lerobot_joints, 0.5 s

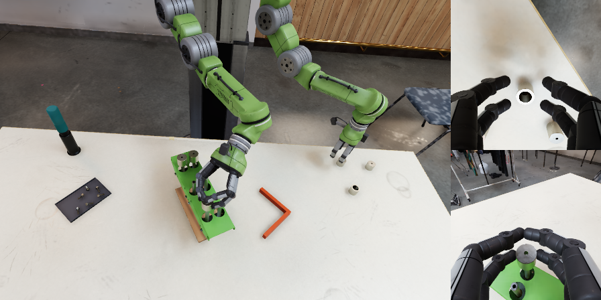R joints -34 35 20 34 97 81 -35, 736 4 986, 75 -46 -47, -52 -85 -1, 0, tips 18 -8 142, 18 4 140, -18 20 146, -18 -20 146. L joints 45 1 36 60 40 -119 -45, 394 509 812, 0 0 -100, -77 64 0, 42, tips 18 29 146, 18 -29 147, -18 -29 146, -18 29 146. Torso joints 761. Base. Camera 1100 17 1591, -66 4 -75, -2 100 7
{"right_j1.pos": -34.2, "right_j2.pos": 35.5, "right_j3.pos": 20.0, "right_j4.pos": 34.2, "right_j5.pos": 97.3, "right_j6.pos": 81.1, "right_j7.pos": -34.5, "right_grip.pos": 0, "right_thumb_x.pos": 18.4, "right_thumb_y.pos": -7.7, "right_thumb_z.pos": 141.8, "right_index_x.pos": 18.4, "right_index_y.pos": 4.2, "right_index_z.pos": 140.2, "right_middle_x.pos": -18.4, "right_middle_y.pos": 20.2, "right_middle_z.pos": 146.0, "right_ring_x.pos": -18.4, "right_ring_y.pos": -19.9, "right_ring_z.pos": 146.0, "left_j1.pos": 44.8, "left_j2.pos": 0.7, "left_j3.pos": 36.2, "left_j4.pos": 59.7, "left_j5.pos": 40.1, "left_j6.pos": -118.7, "left_j7.pos": -44.7, "left_grip.pos": 33, "left_thumb_x.pos": 18.4, "left_thumb_y.pos": 29.1, "left_thumb_z.pos": 146.5, "left_index_x.pos": 18.4, "left_index_y.pos": -28.8, "left_index_z.pos": 146.6, "left_middle_x.pos": -18.4, "left_middle_y.pos": -28.9, "left_middle_z.pos": 146.3, "left_ring_x.pos": -18.4, "left_ring_y.pos": 29.0, "left_ring_z.pos": 146.4, "t1.pos": 761.0, "forward.pos": 0.0, "left.pos": 0.0, "turn_left.pos": 0.0}

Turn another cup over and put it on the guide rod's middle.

{"right_j1.pos": -34.2, "right_j2.pos": 37.1, "right_j3.pos": 17.5, "right_j4.pos": 32.6, "right_j5.pos": 97.0, "right_j6.pos": 79.6, "right_j7.pos": -31.5, "right_grip.pos": 0, "right_thumb_x.pos": 18.4, "right_thumb_y.pos": -3.6, "right_thumb_z.pos": 139.8, "right_index_x.pos": 18.4, "right_index_y.pos": -1.9, "right_index_z.pos": 137.4, "right_middle_x.pos": -18.4, "right_middle_y.pos": -4.4, "right_middle_z.pos": 135.1, "right_ring_x.pos": -18.4, "right_ring_y.pos": 4.5, "right_ring_z.pos": 135.1, "left_j1.pos": 44.6, "left_j2.pos": 1.6, "left_j3.pos": 34.2, "left_j4.pos": 58.8, "left_j5.pos": 38.4, "left_j6.pos": -115.7, "left_j7.pos": -46.1, "left_grip.pos": 33, "left_thumb_x.pos": 18.4, "left_thumb_y.pos": 29.5, "left_thumb_z.pos": 146.4, "left_index_x.pos": 18.4, "left_index_y.pos": -28.6, "left_index_z.pos": 146.8, "left_middle_x.pos": -18.4, "left_middle_y.pos": -29.6, "left_middle_z.pos": 146.4, "left_ring_x.pos": -18.4, "left_ring_y.pos": 29.5, "left_ring_z.pos": 146.5, "t1.pos": 761.0, "forward.pos": 0.0, "left.pos": 0.0, "turn_left.pos": 0.0}
